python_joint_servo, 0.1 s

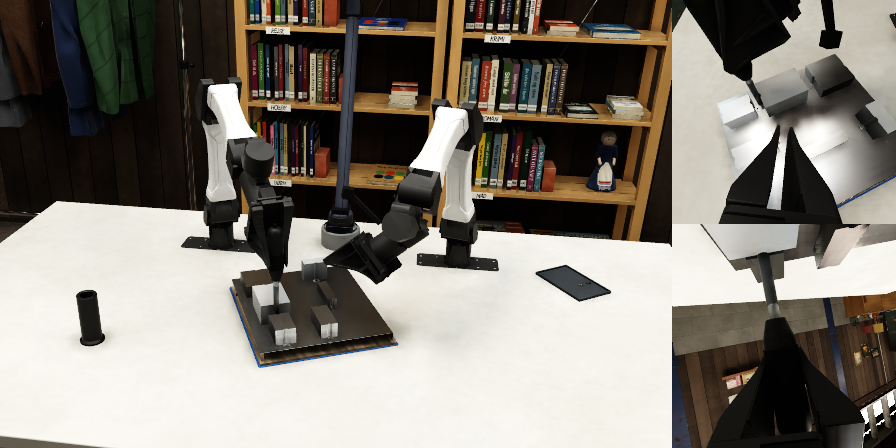R joints 30 1 116 0 90 0, 467 -66 169, 78 45 -43, -50 87 0, 32. L joints 18 13 106 34 45 107, 401 28 152, 7 -77 -63, -97 10 -24, 10. Camera 1689 208 791, -91 -12 -40, -14 99 2
right.servo_j([0.524, 0.009, 2.018, -0.008, 1.575, 0.002])
right.gripper.move(0.032)
left.servo_j([0.321, 0.235, 1.847, 0.601, 0.786, 1.866])
left.gripper.move(0.010)

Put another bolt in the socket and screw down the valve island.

right.servo_j([0.524, -0.003, 2.044, -0.033, 1.575, 0.002])
right.gripper.move(0.022)
left.servo_j([0.287, 0.232, 1.850, 0.617, 0.805, 1.783])
